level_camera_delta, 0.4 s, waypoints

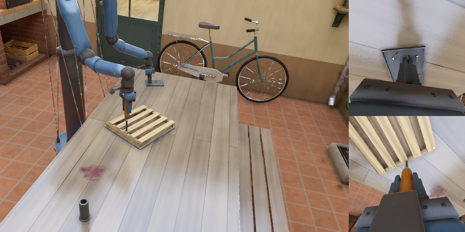R -169 860 1365, 0 100 0, 59 0 -80, 30. L -82 1049 2140, 15 99 -1, 6 0 100, 2. Base. Camera 1065, 6 54 84, 99 -12 0

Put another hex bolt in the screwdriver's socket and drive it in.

R499507500500500500471 L500501500500500500499 B500500500
